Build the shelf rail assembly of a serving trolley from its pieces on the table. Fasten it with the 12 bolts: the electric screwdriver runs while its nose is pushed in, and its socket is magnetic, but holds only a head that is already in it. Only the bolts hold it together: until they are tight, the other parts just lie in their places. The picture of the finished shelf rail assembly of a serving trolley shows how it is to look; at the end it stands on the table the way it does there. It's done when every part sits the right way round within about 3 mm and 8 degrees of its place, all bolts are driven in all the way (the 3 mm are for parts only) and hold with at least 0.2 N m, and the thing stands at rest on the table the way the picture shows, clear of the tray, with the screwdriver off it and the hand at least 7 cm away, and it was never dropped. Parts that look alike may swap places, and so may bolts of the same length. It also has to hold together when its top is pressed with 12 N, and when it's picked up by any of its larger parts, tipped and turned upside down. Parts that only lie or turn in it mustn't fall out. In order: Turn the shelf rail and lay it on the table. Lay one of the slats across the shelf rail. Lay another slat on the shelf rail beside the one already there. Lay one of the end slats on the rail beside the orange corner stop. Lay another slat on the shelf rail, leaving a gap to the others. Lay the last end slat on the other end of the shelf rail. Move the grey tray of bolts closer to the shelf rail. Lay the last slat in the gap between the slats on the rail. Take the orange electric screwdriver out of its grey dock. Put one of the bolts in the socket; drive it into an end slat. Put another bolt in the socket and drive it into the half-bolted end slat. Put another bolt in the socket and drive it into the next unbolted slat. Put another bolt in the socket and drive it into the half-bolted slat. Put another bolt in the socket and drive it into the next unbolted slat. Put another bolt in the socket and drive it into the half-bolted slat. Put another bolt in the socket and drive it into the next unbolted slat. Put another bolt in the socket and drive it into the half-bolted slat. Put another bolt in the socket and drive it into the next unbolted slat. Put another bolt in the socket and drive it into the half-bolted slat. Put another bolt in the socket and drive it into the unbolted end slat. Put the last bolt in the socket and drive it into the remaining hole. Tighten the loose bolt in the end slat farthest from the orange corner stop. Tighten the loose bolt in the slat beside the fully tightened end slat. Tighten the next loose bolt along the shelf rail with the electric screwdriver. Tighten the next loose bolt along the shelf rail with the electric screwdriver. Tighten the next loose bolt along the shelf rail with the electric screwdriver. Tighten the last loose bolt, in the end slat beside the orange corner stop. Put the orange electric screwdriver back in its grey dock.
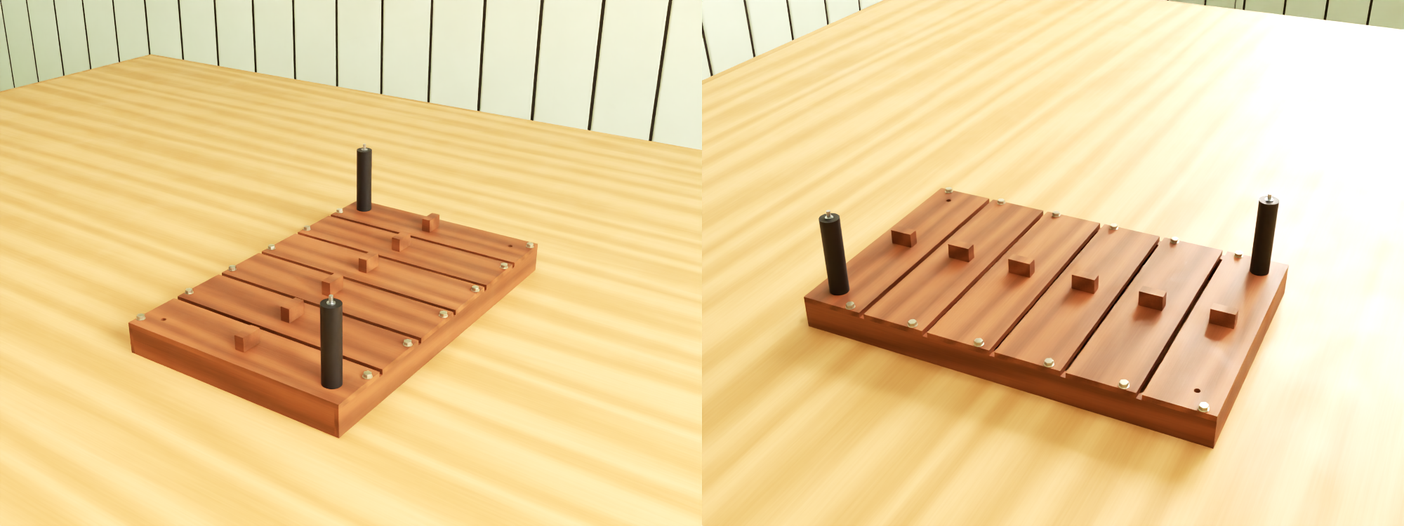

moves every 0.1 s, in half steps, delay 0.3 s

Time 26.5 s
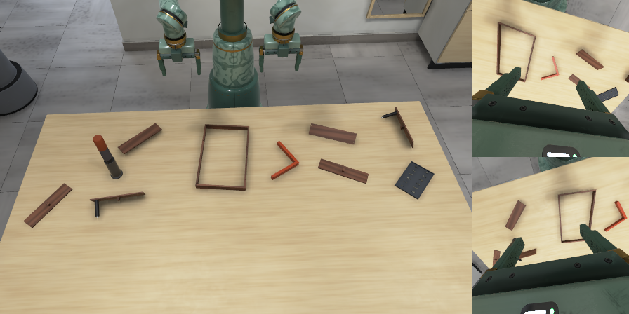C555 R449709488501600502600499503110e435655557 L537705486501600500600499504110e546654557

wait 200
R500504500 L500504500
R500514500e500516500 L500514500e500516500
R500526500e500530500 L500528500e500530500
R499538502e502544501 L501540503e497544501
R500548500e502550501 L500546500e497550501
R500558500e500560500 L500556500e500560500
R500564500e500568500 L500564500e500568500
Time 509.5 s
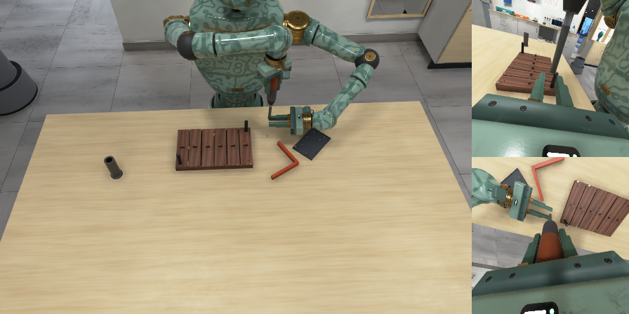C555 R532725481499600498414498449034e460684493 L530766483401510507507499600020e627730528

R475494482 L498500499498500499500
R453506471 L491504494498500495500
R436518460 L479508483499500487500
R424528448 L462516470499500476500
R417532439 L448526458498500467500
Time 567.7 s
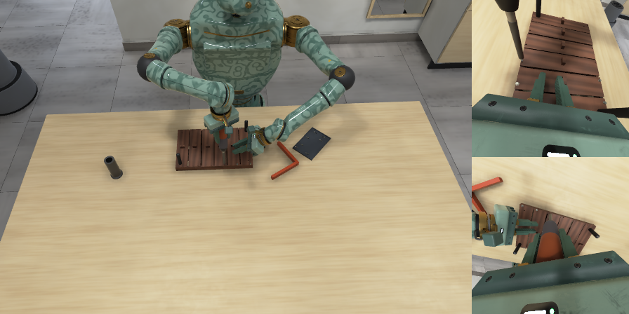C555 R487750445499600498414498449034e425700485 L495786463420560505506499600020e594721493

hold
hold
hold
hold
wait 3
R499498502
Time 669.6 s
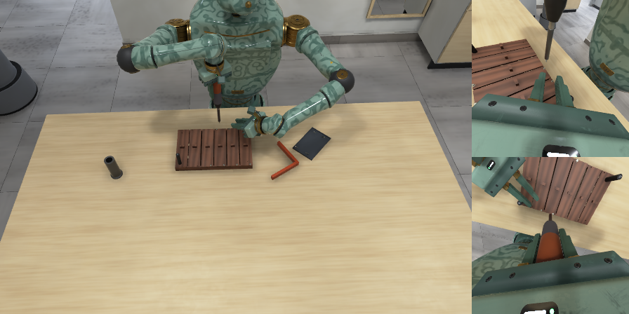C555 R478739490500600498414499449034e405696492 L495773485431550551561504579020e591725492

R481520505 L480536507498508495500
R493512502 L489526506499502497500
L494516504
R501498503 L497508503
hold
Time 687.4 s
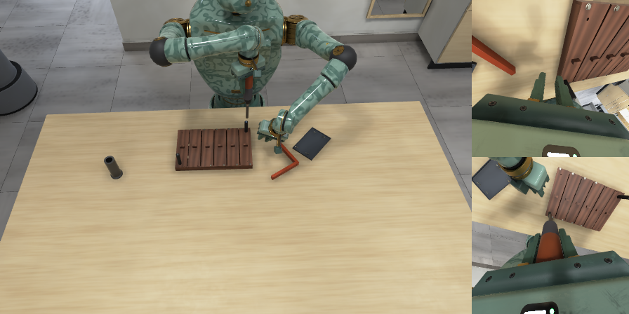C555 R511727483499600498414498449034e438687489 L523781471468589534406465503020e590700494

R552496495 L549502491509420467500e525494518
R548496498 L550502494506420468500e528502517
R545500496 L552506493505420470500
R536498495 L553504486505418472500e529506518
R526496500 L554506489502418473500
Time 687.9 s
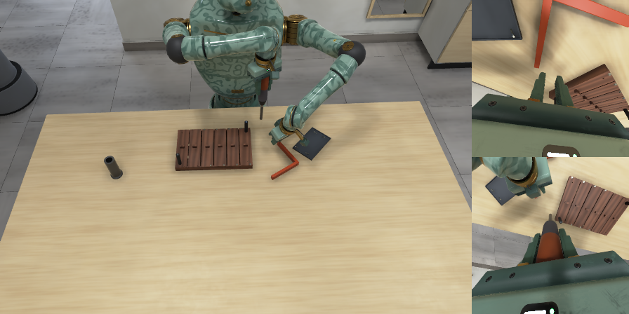C555 R525726481499600498414498449034e452685491 L537782466478595522423497436020e598699499

R514494501 L552510493499418476500e531516519
L547512491498422478500
L546518492498422482500
L547518489496420483500e523518518
R499498502 L549518491494420483500
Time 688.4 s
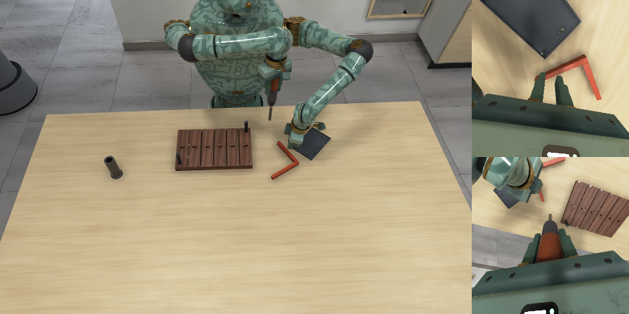C555 R532726480500600498414498449034e461686493 L552785462488599511488510401020e606701504

L546518492493426486500e524526516
L537520493494440489500e525534514
L527512491495456491500
L514500497495474496500
L506498502
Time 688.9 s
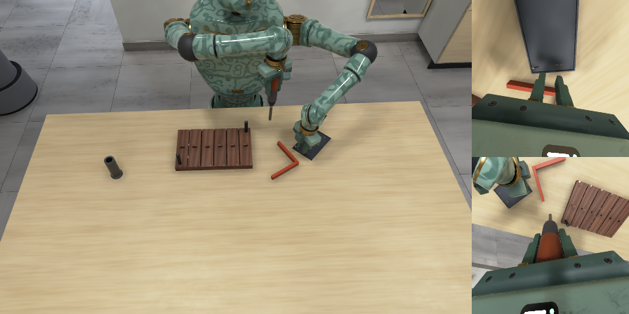C555 R532727480500600498414498449034e461686493 L566790460498600502556503417020e612706508

L502500501500498500500
R500498500
hold
hold
hold
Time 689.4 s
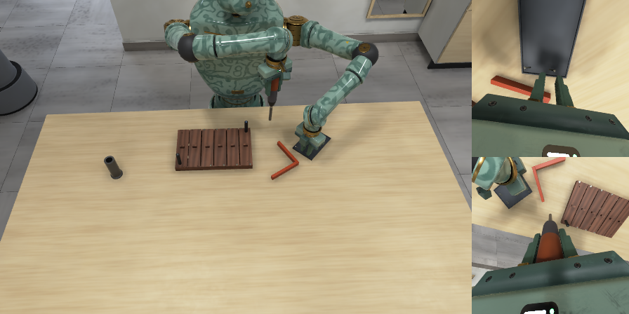C555 R532727480500600498414498449034e461686493 L570791459501600500569499427020e615709509

hold
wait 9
L500502504500498500500
L502504505500494500500
L504510506500490500500
L507514509500488500500e508516507
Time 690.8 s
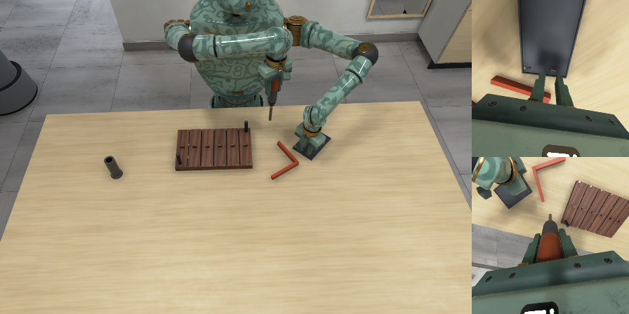C555 R532727480500600498414498449034e461686493 L570791459501600500569499427020e615709509

L509514510500488500500
L508512507498490499500e510520508
L505512504
L501508503
L499502502500500500500
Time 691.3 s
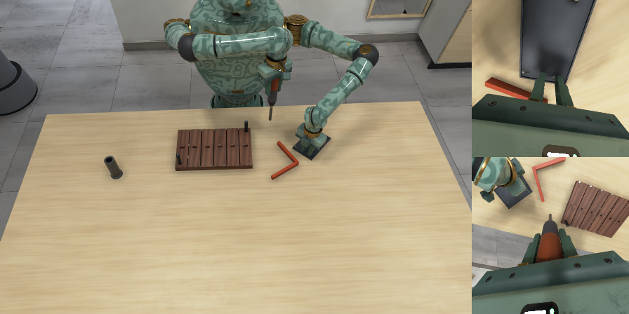C555 R532726480500600498414498449034e461686493 L572794461501600500575499434020e616711511

hold
L499500502
L499500502500500500497
L499500502500500500508
L500498500500500500497
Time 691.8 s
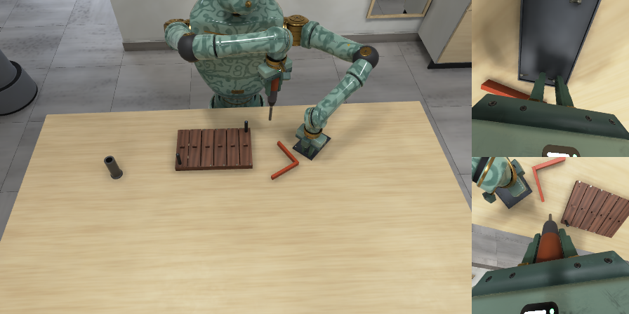C555 R532726480500600498414498449034e461686493 L572796462501600500576499435020e617714511

hold
L500498500500500500497
L499498502
hold
hold
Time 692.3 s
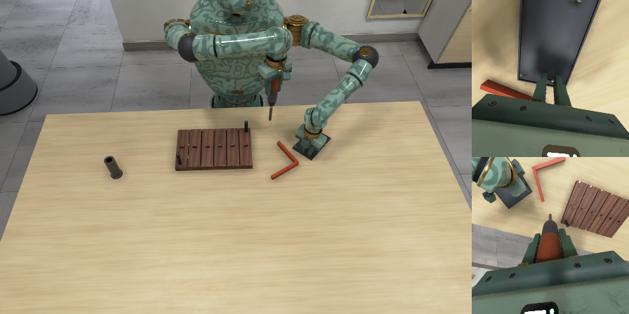C555 R532727480500600498414498449034e461686493 L572796461501600500576499435014e617714511

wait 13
L501496503
L501494503500504500500
L502492501500510500500
L503490503500520500500
L504490506500534500500
L505492509500548500500
L505496509500558500500
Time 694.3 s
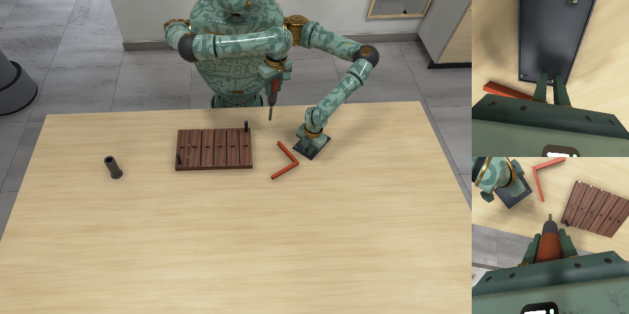C555 R532727480500600498414498449034e461686493 L572795461501600500572499431014e617713511

L505502509500558500500
L506504507500546500500
L505506504500530500500
L501506503500514500500
L499504502
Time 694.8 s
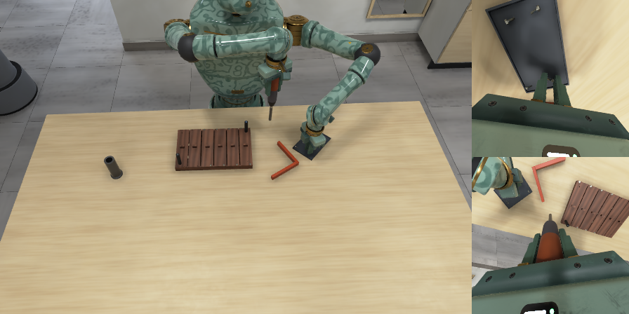C555 R532727480500600498414498449034e461686493 L573795463500600500534500406014e618712513

L499502502
L500502500498500499500
hold
L499498502
hold
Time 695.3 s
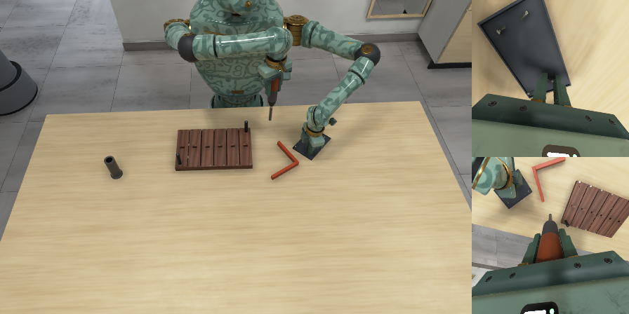C555 R532727480500600498414498449034e461686493 L573796463500600500525499403014e619712513

hold
hold
hold
L500498500500500500509
hold
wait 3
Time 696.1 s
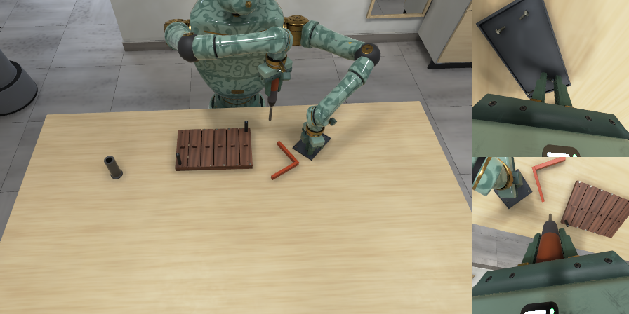C555 R532727480500600498414498449034e461686493 L573796463500600499525499403023e619713513

L499498502
L499494502
L499490502500504500500
L499486502500512500497
L499486502500526500508e498484499
L499488504500544500497
L499490504500564500500
L499490504500578500497
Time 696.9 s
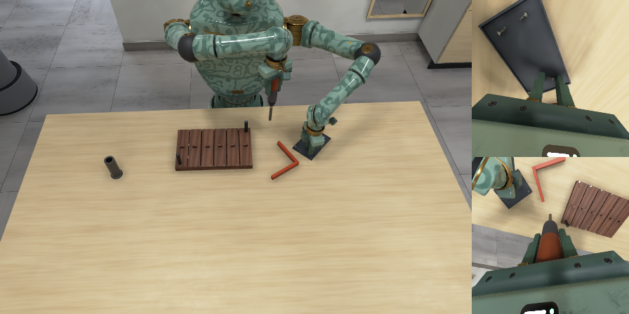C555 R532727480500600498414498449034e461686493 L573794463500600499521499402020e619712513

L500492504500584500500
L499494504500582500497
L499494502500582500500e501500503
L499494502500586500497
L499494504500582500500
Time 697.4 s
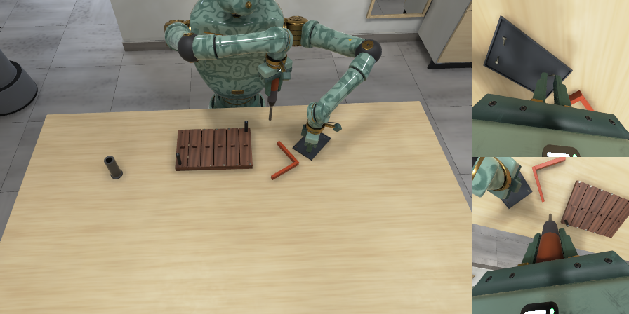C555 R532726480500600498414498449034e461686493 L571792463500600499463499407014e619709514

L499496504500576500500
L497496503498560499500
L499496504498540499500
L499496502500520500500
L500496500500508500500
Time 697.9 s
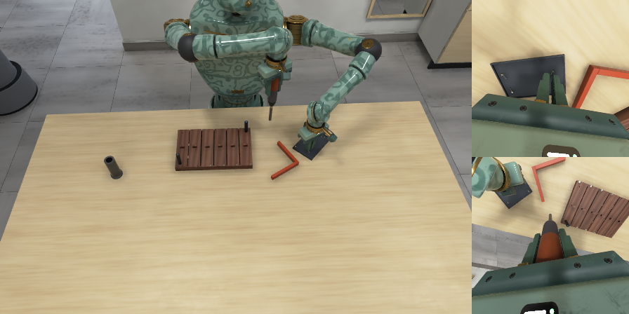C555 R532727480500600498414498449034e461686493 L570791465499600500410499457006e618708514

hold
L499498502
hold
hold
hold
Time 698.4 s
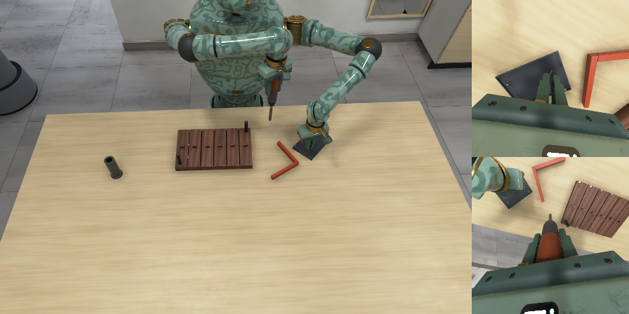C555 R532727480500600498414498449034e461686493 L569790466499600500403499476006e618707514

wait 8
L499504502
L499512504
L499518504
L497520503
L497518503
L497512501
L499508502
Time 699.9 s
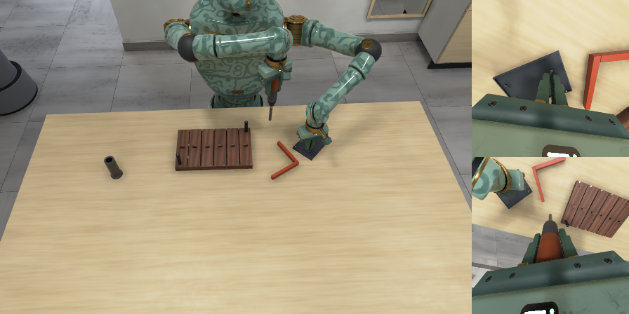C555 R532727480500600498414498449034e461686493 L569793466499600499403499476006e618708513

L500504500
L502502501
hold
L501502503
L501502503500500500494
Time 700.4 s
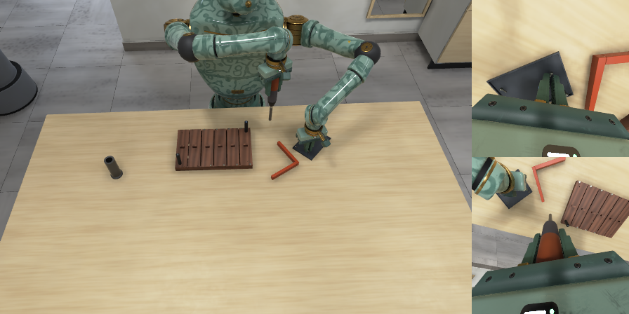C555 R532726480500600498414498449034e461686493 L569796466499600500403499476006e618710512

hold
hold
hold
hold
hold
hold
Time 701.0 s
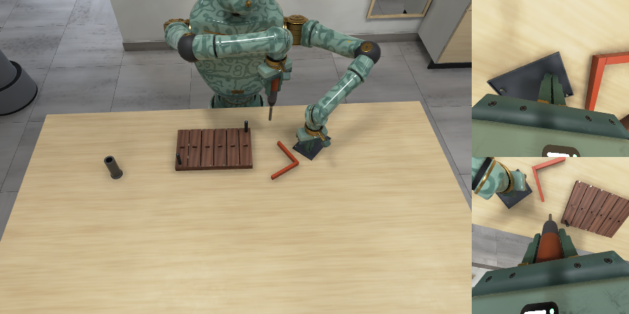C555 R532727480500600498414498449034e461686493 L569796466499600499403499476001e618710513

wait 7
L499498502
L499494502
L497484501500504504500
L493476502501512509500
L484474507499524519500
L479474511497536529500
L471478514493546538500
L466482516489554545500
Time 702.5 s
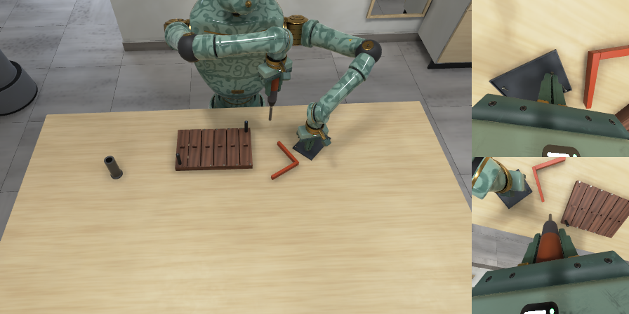C555 R532726480500600498414498449034e461686493 L568793466494600500402494482001e619709514

L466482516483554547500
L466480515482552547500
L466480516477550547500
L464480516473550547500
L464478516466548549500
